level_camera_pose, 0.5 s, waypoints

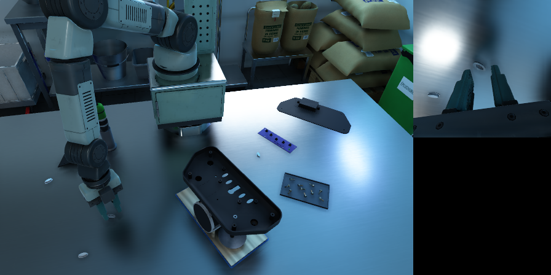R -266 721 440, 7 99 -12, 76 2 65, 30. Camera 1517, 1 69 72, 100 -2 0
R434680360507599488576502565030

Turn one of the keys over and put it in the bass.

R433680360503600498527501596025
